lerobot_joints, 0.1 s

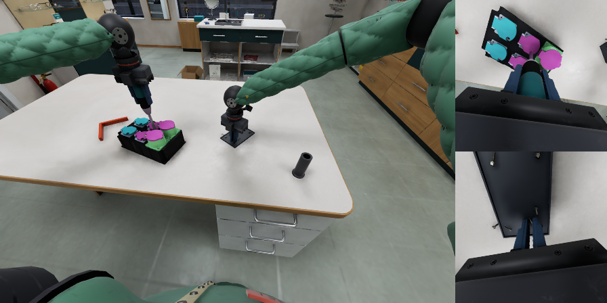R joints 112 15 -127 102 -73 56 105, 723 52 15, 0 0 -100, -49 -87 0, 8. L joints 105 68 -95 116 98 -95 48, 670 389 218, 0 0 -100, 0 -100 0, 36. Torso joints 532. Base. Camera 142 13 533, 69 8 -72, 12 -99 0
{"right_j1.pos": 111.6, "right_j2.pos": 14.6, "right_j3.pos": -127.2, "right_j4.pos": 101.9, "right_j5.pos": -73.1, "right_j6.pos": 56.1, "right_j7.pos": 104.6, "right_grip.pos": 7, "left_j1.pos": 104.7, "left_j2.pos": 67.9, "left_j3.pos": -94.6, "left_j4.pos": 115.8, "left_j5.pos": 98.3, "left_j6.pos": -95.4, "left_j7.pos": 47.8, "left_grip.pos": 32, "t1.pos": 532.3, "forward.pos": 0.0, "left.pos": 0.0, "turn_left.pos": 0.0}

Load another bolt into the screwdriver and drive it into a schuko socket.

{"right_j1.pos": 111.5, "right_j2.pos": 14.6, "right_j3.pos": -127.2, "right_j4.pos": 101.9, "right_j5.pos": -73.0, "right_j6.pos": 56.2, "right_j7.pos": 104.5, "right_grip.pos": 8, "left_j1.pos": 104.6, "left_j2.pos": 67.9, "left_j3.pos": -94.7, "left_j4.pos": 115.9, "left_j5.pos": 98.1, "left_j6.pos": -95.4, "left_j7.pos": 47.9, "left_grip.pos": 27, "t1.pos": 532.0, "forward.pos": 0.0, "left.pos": 0.0, "turn_left.pos": 0.0}
